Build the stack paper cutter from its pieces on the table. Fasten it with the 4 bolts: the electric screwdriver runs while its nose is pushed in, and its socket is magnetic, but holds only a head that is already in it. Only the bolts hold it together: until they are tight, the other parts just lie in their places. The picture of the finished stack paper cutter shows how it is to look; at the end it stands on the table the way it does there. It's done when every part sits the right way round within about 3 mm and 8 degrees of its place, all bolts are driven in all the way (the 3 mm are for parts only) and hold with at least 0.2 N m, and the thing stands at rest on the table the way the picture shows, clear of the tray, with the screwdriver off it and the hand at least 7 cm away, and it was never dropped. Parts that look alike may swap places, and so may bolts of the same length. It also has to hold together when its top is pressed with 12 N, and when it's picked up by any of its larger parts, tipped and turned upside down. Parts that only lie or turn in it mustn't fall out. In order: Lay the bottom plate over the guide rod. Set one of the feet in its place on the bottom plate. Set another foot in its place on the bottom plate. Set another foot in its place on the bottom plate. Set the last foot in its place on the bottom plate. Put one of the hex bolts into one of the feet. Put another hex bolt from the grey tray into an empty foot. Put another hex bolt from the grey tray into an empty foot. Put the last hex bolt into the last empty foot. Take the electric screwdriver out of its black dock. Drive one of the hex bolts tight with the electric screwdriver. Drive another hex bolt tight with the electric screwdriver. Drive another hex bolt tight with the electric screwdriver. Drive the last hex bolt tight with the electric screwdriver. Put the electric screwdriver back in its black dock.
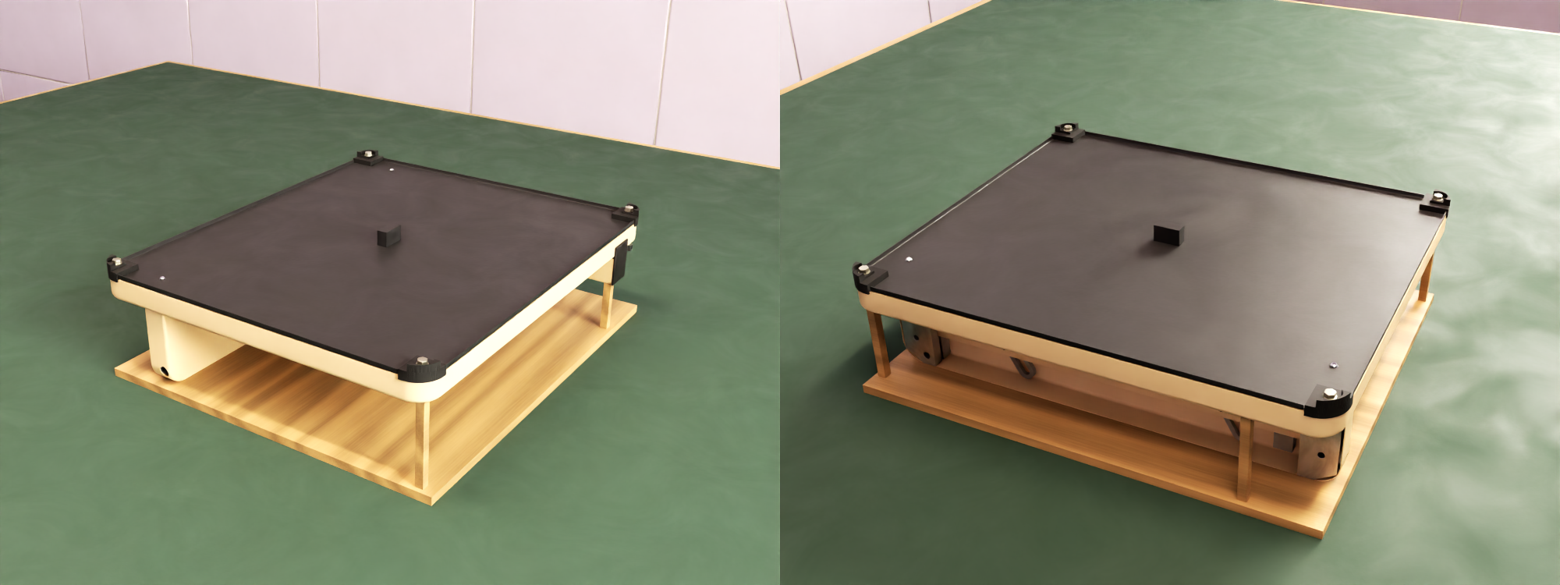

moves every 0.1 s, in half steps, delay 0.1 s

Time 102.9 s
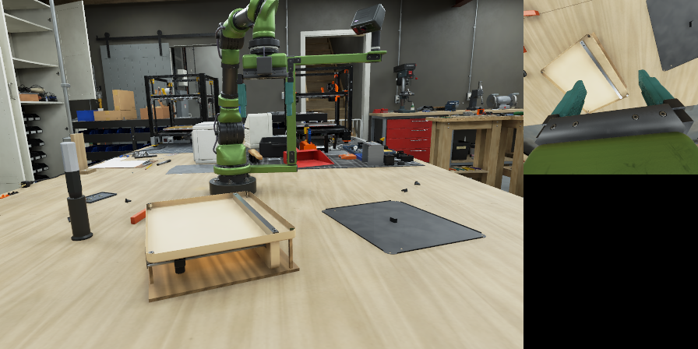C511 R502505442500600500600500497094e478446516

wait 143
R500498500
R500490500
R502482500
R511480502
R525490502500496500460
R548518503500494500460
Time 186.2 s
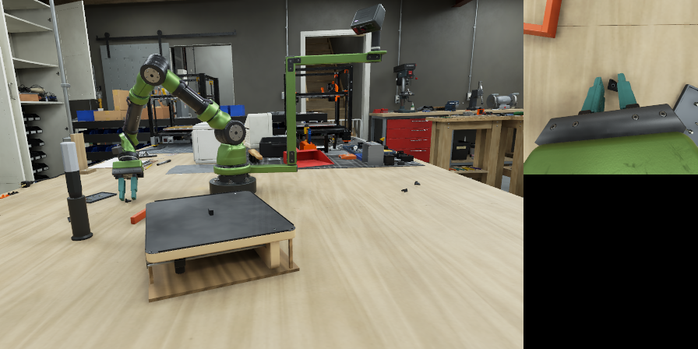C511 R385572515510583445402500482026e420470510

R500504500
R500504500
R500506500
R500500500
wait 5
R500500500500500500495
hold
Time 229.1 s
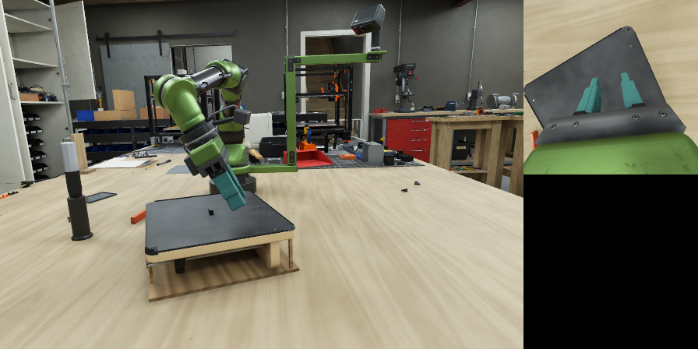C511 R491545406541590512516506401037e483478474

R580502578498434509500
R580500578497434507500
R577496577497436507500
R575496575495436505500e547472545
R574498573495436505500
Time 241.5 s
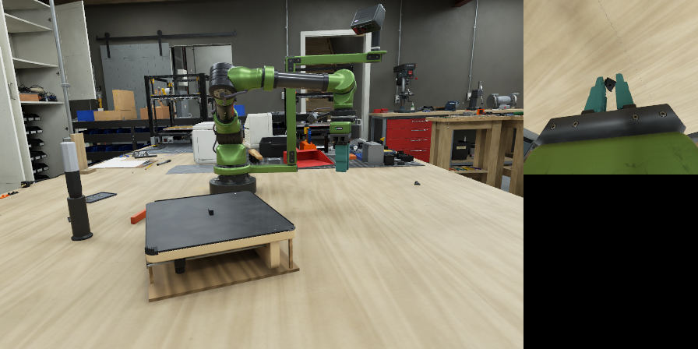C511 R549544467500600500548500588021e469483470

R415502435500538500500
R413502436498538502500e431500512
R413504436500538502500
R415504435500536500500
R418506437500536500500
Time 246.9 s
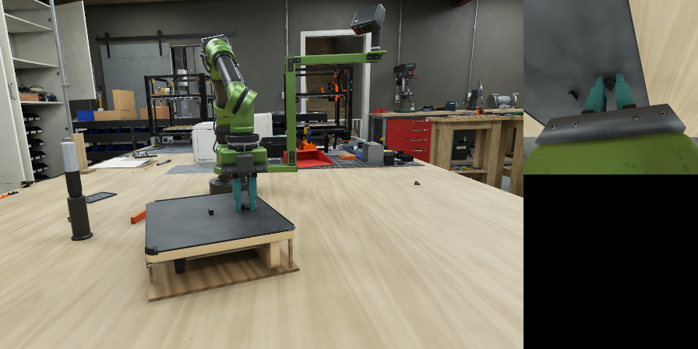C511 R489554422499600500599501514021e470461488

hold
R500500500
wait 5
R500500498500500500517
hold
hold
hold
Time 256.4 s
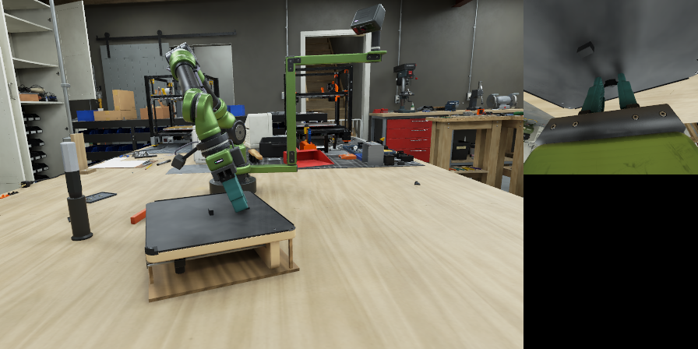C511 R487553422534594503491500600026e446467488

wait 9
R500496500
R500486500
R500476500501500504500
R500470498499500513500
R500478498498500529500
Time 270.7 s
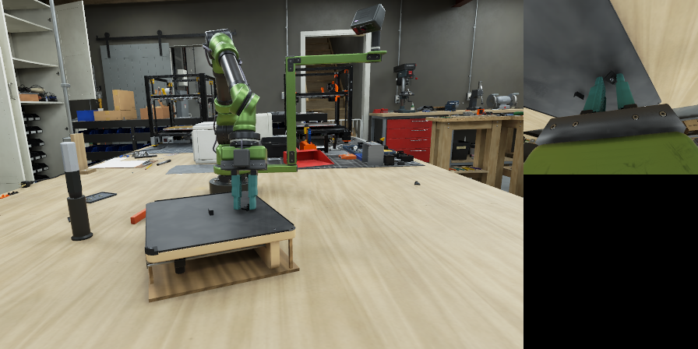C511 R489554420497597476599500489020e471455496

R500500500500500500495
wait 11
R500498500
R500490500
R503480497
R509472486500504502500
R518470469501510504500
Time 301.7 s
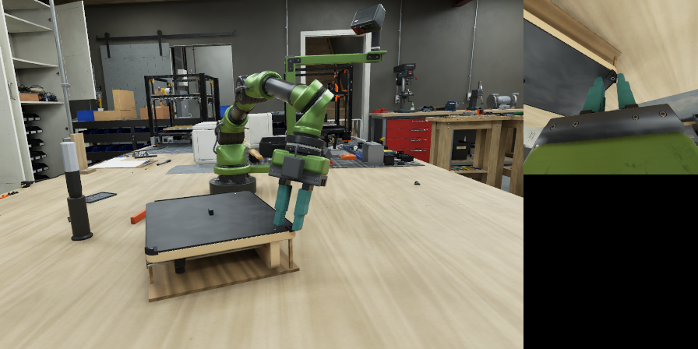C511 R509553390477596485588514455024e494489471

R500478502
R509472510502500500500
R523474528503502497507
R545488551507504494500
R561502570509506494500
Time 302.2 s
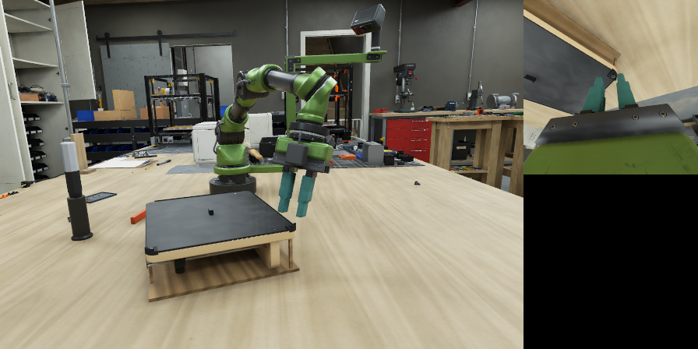C511 R513548394479597487588513455024e495485473

R570508580511506493500
R570510582510508491500
R568510583510508491500
R568510581510506491500
R570510580512506491500
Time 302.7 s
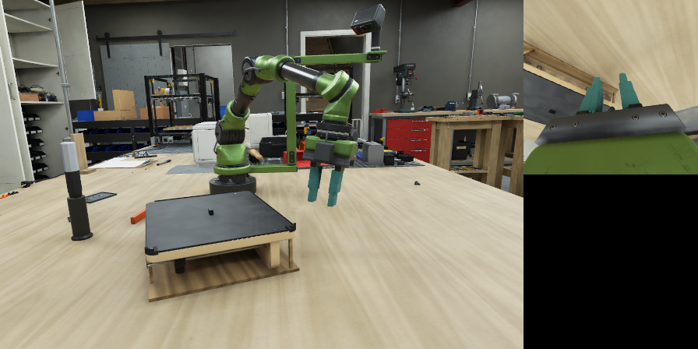C511 R532550418486599497586511450031e499474482

R572508582512508491500
R571508584510508491500
R568508583510506491500
R570508580510506491500
R572508580510508491500
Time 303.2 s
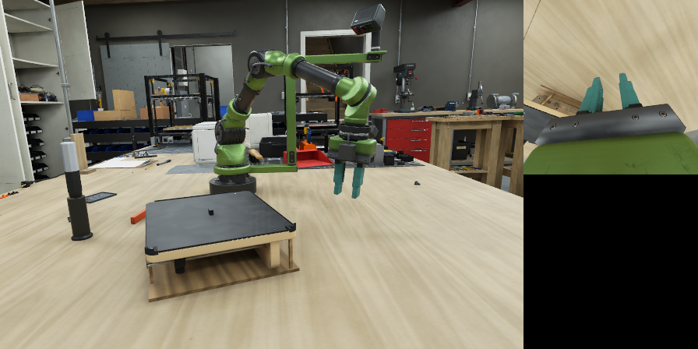C511 R551552440493599508583510446031e504470488

R572508580510508490500
R572510582510506490500e515498513
R572510582510506491500
R572510582510508491500
R572508582508508490500
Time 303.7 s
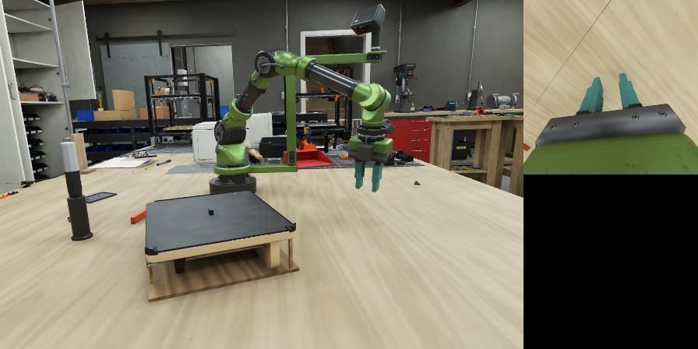C511 R568555459501599516581508441031e508470492

R572508582508508490500
R573508584508506490500
R571510586508506490500
R573506586509508488500
R575506583509508488500
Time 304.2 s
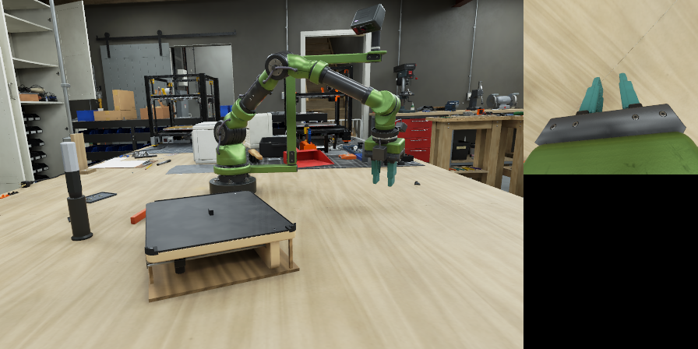C511 R590557484513596524577506436031e516471498

R574508579508508490500
R571510578508508490500
R569508576508508488500e528520514
R569506578508508488500e526524506
R570506582508508488500e527532500
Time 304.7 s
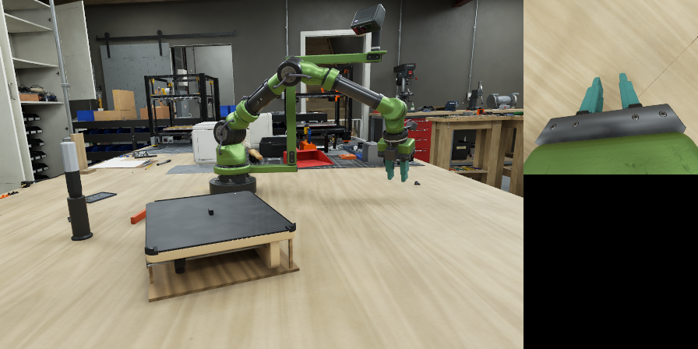C511 R608559505523593529572504431031e524476502

R570506582508508488500e528538498
R570508582508508488500e531542501
R572508582508508488500e534548506
R574506579508508488500e538552512
R573504578508508488500e539556518
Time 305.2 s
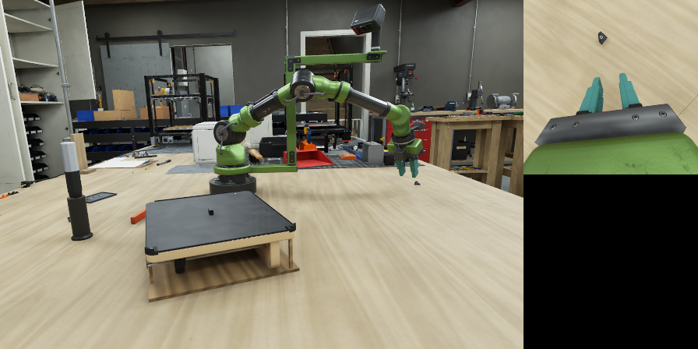C511 R627561527535588534567502426031e533488504

R568506573506508488500e538558524
R561512568506506490500e536568521
R547522551505504493500e527572510
R529532528503504493500e518568500
R515530511
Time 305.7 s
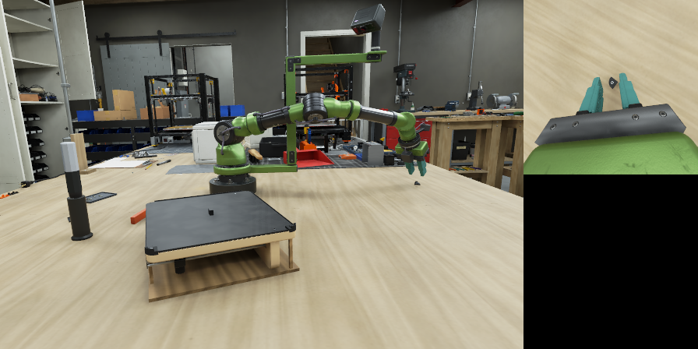C511 R641565542542583536564501423031e541502508

R506522501
R502510498
hold
hold
hold
R500502500
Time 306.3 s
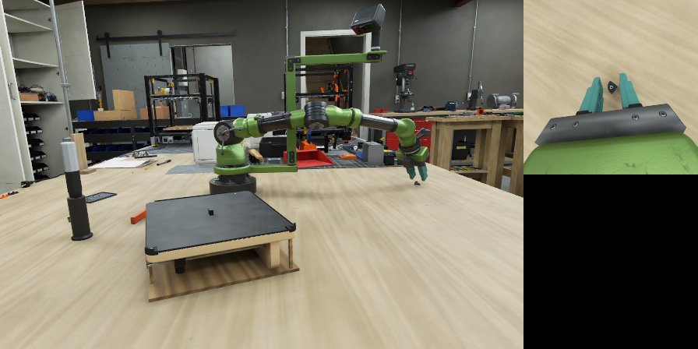C511 R642569543543583536563500422031e542508507

hold
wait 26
R500500500500500500495
R500502500
R502506500
R502510500e502514498
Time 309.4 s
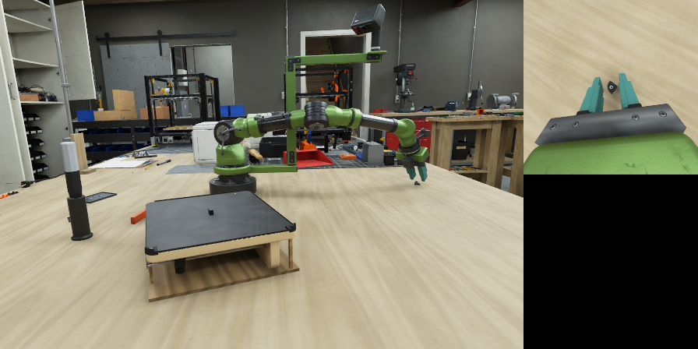C511 R642569543543583536563500423026e542509508

R500510500
R500510500
R500510502
R500508502
R500506502e502510500
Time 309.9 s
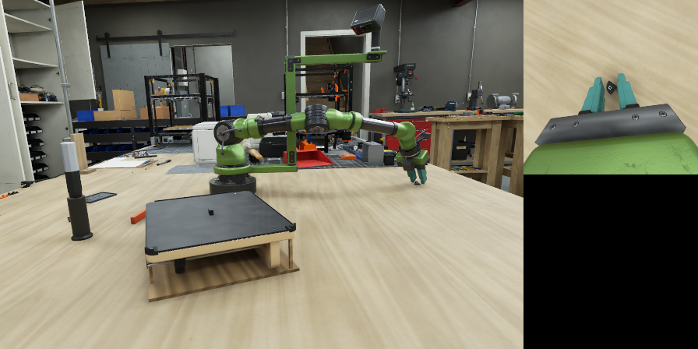C511 R642572543543583536563500423026e542511507

R500506500
R500506500
R500506500
R500506500
R500500500
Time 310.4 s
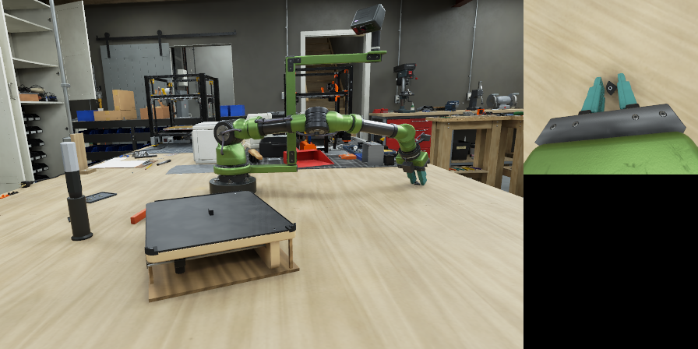C511 R642573543543583536563500423026e542512507

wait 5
R500500500500500500495
hold
hold
hold
R500500500500500500495
hold
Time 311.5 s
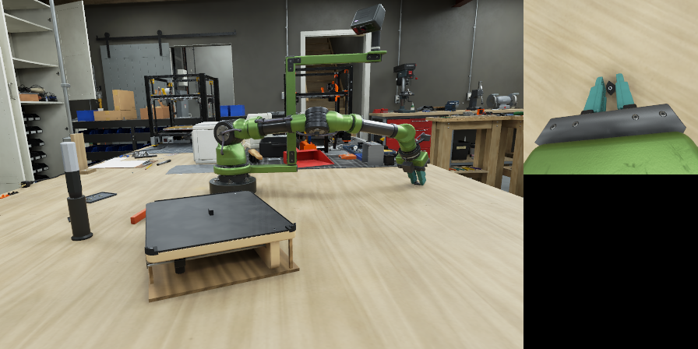C511 R642573543543583536563500423020e542512507

hold
hold
R500500500500500500495
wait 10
R500496500
R500488500
R500476500
R500462500
R498452498
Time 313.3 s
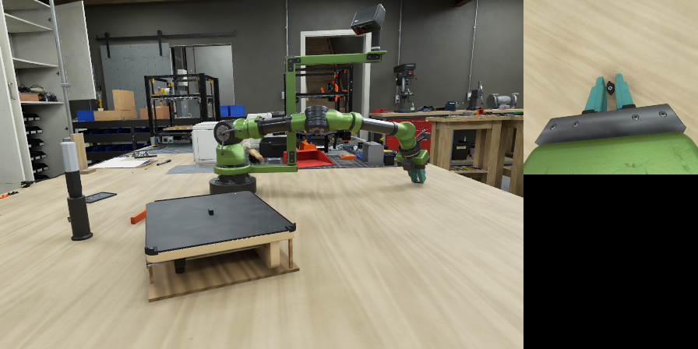C511 R642570543543583535563500422020e542511507

R491450496
R479452490
R463456484500498500500e470464460
R447458473500496500500
R432460462500494500500
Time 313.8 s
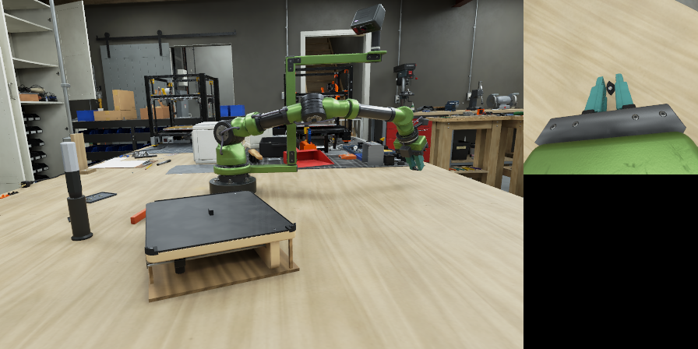C511 R636557540543583536564500423020e535499499

R422462456498494500500
R414462456498494500500e426456437
R412462457498494500500
R410462457500494500500
R410462457500494500500
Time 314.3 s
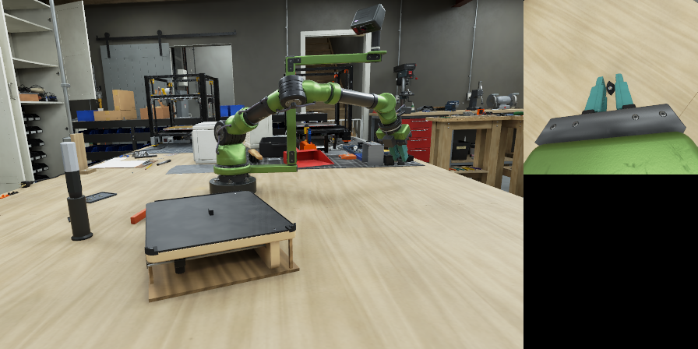C511 R615546529543583536567498426020e515487483

R409466453498494500500e411472459
R411470453498494500500
R413472452500494500500
R413474452500494500500
R410478449500494500500e404494477
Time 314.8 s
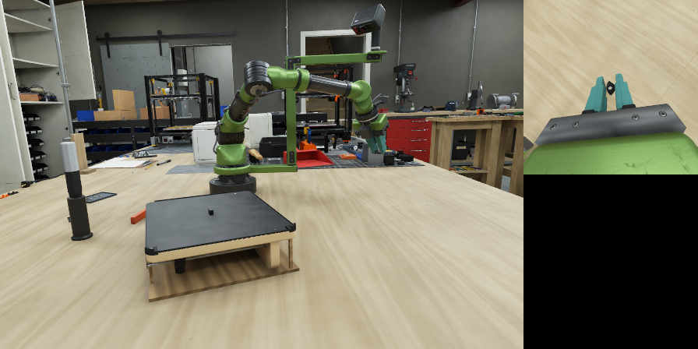C511 R592538516542583537571496429020e490480474

R410484447498492500500
R410490447e404508485
R410496447500494500500
R409500445500494498500
R411500443500492498500
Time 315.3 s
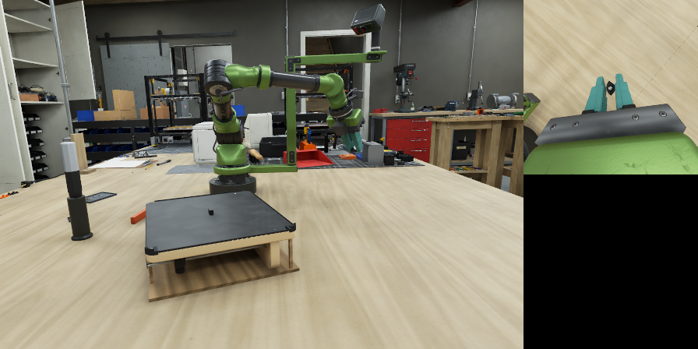C511 R568535502541583538574494433020e464482471

R410498441e411520506
R411498443500494500500
R411498444498494498500
R412498446498492498500e423518522
R408500447
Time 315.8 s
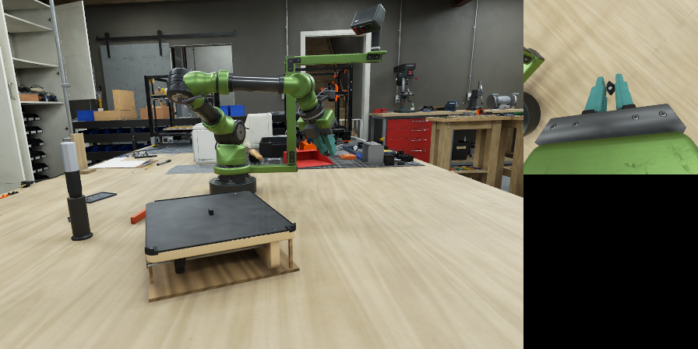C511 R544534487541583539577492437020e442486475

R406500448500494500500
R404498450500494500500e434516534
R404498450500494498500
R406500448500494498500
R407504445500492498500e458508532
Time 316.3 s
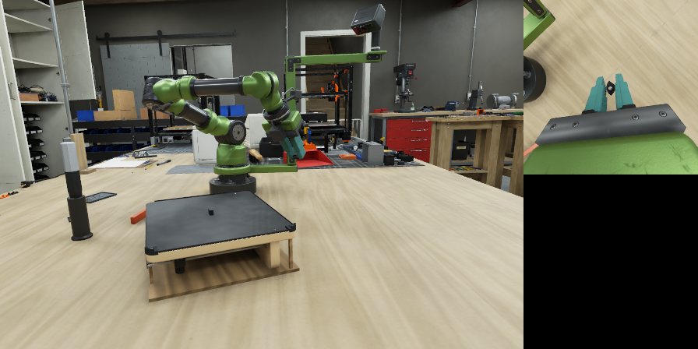C511 R521534476540582540580491440020e427489482

R407504445
R406502450500494500500e470504530
R405502452498494500500
R405504454498494498500
R405506454500494498500e483498522
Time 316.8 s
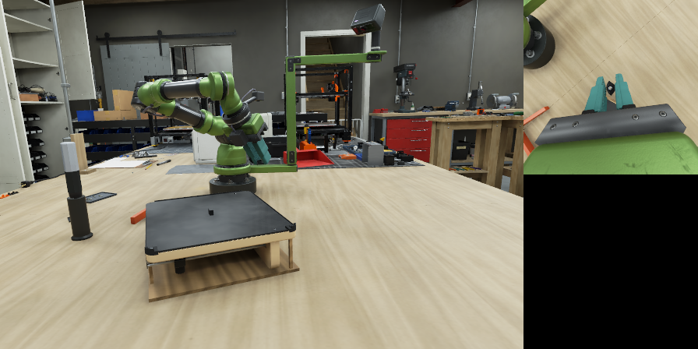C511 R494535461538582542583489445020e416490493

R404506456500494498500
R402508459500494498500e491498514
R400510459498494498500
R400514457498494498500
R398516458498494500500e505500495
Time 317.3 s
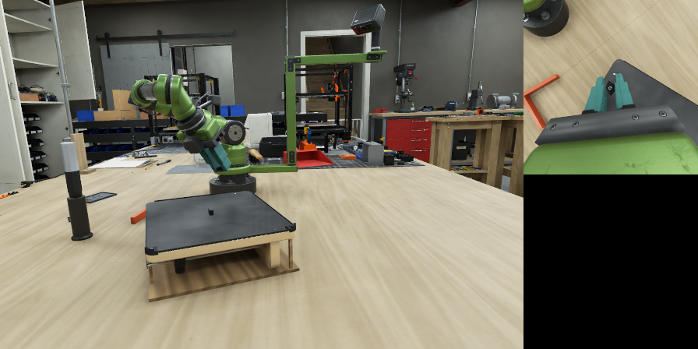C511 R469537450538582543585487449020e414489496

R398520460500494500500
R400522459500494498500
R402520459500494498500
R403518461498494498500
R403520461498494500500e526520459
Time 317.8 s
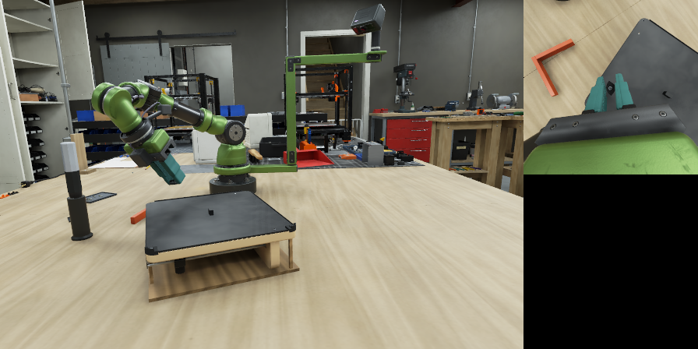C511 R442542440538581544587485454020e418490491

R419524469498494500500
R451528483
R477524491500498500500
R493514495
hold
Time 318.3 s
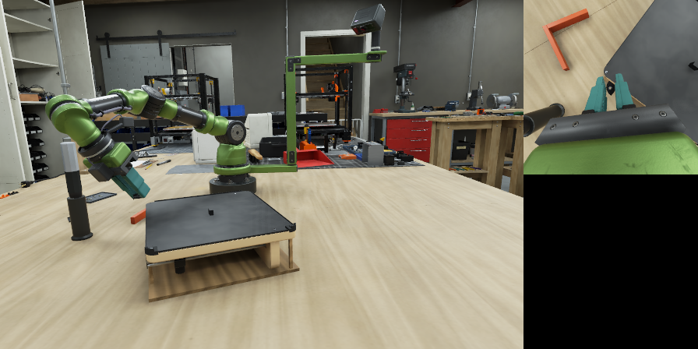C511 R428547434536582545589484457020e421494485

hold
hold
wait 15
R502502502
R503502505
R504502507
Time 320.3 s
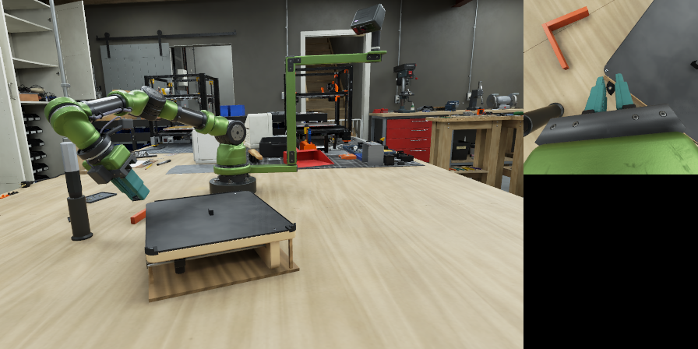C511 R428548434536582545589484457020e421495485

R502502508
R504504507
R504504509
R504506509
R504506509
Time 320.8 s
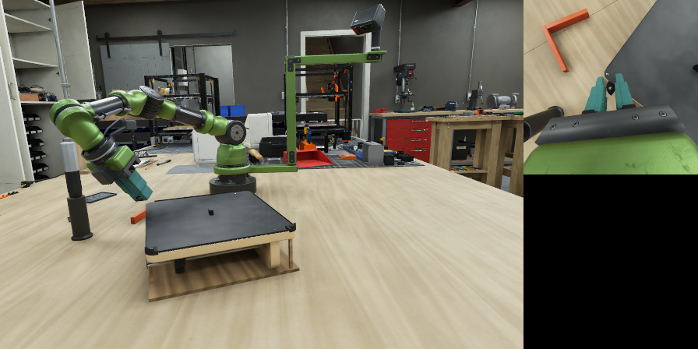C511 R429549436536582545589484457020e419494487

R502506510
R502504510
R502504510
R504502509
R504502509
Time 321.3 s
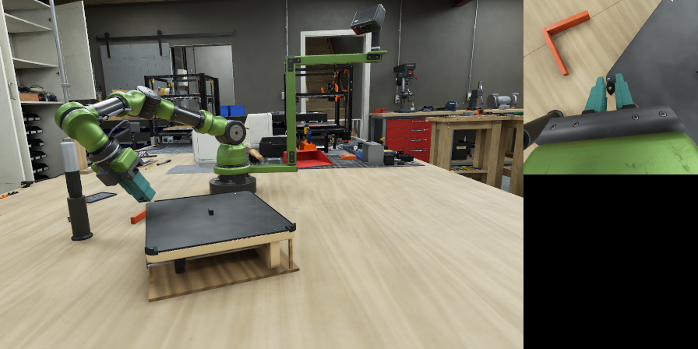C511 R430551439536582545589484457020e416494491

R504504509
R502504510
R502504510
R502504508
R502506508e490508509
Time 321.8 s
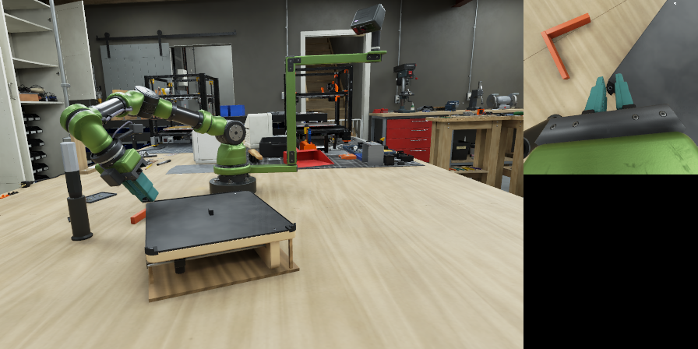C511 R431551442536582545589484457020e414494493

R503506505
R503506503
R500504502
R500504500
R500506500
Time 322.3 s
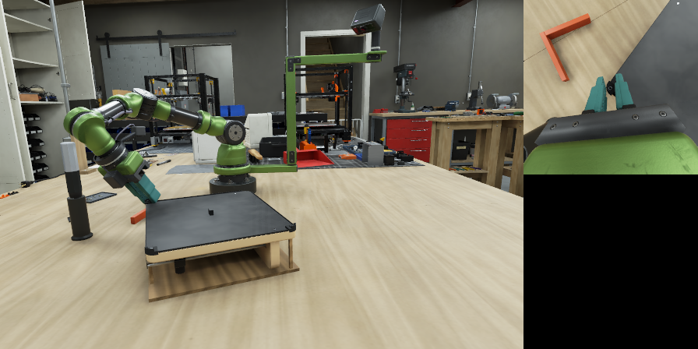C511 R431553443536582545589484457020e413495494

R500506500
R500508500
R500500500
hold
hold
hold
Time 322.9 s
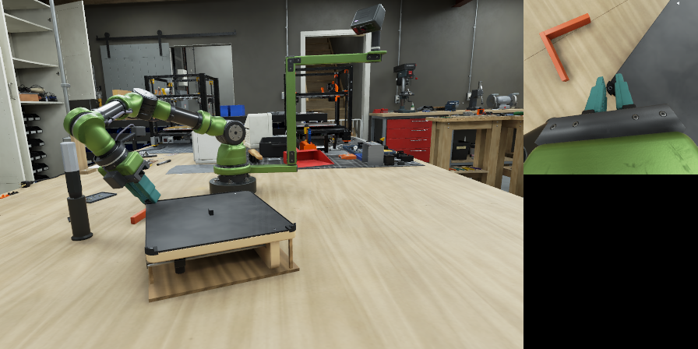C511 R431553443536582545589484457020e413495494

hold
hold
R500500500500500500515
R500500500500500500505
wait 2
R500500500500500500495
hold
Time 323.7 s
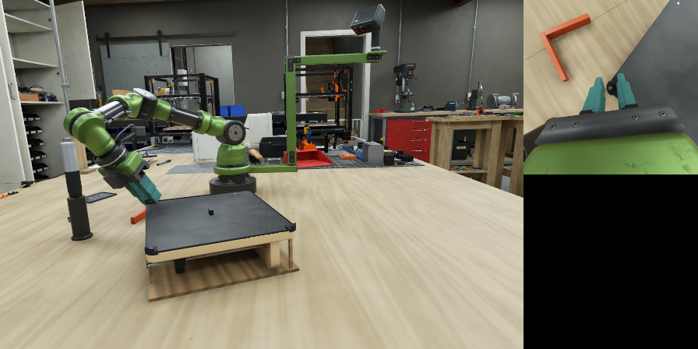C511 R431553443536582545589484457025e413495494

R500498500
R502496500
R504494499500500500495
R506496499
R505498497
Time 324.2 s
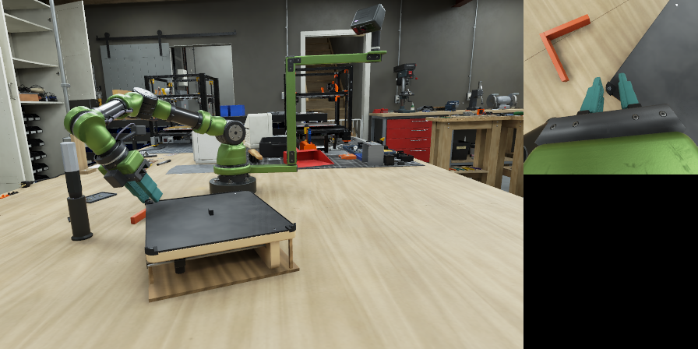C511 R432552443536582545589484457025e413494494

R505500497
R503502497
R504502499
R502500500
R500500502
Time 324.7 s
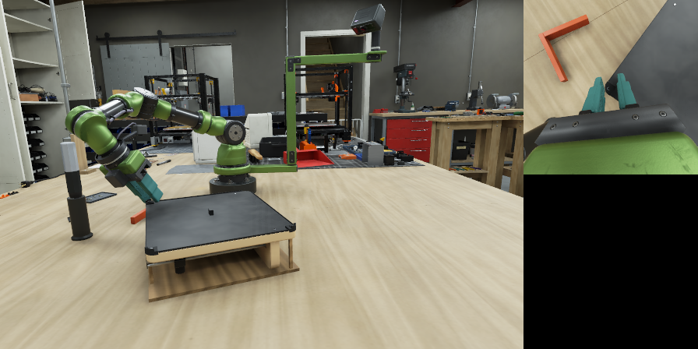C511 R432552442536582545589485457025e413494493

R498500502
hold
hold
hold
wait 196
R500494500
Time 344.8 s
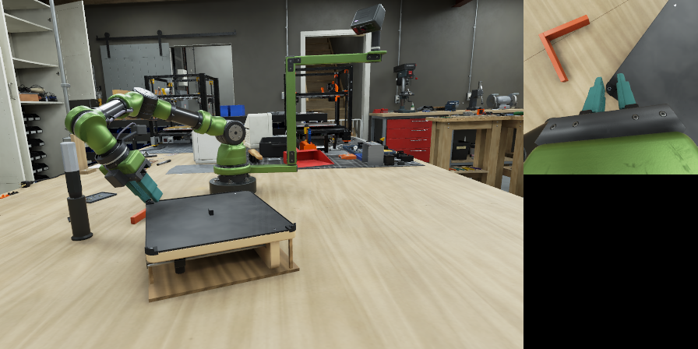C511 R432552442536582545589484457025e413494494

R498484500
R496474509496500501500
R492466520495498503513e500460529
R485472534491496506500e498446546
R480486546487494507500e505434556
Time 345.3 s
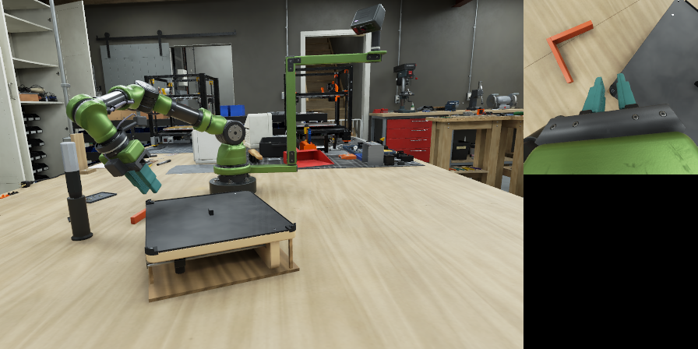C511 R431546445534584543589485458025e413490497

R477494552487496507500e533406554
R474494557484496510500e569382550
R466492565480494511500
R455494572476494512500
R441498573475494514500
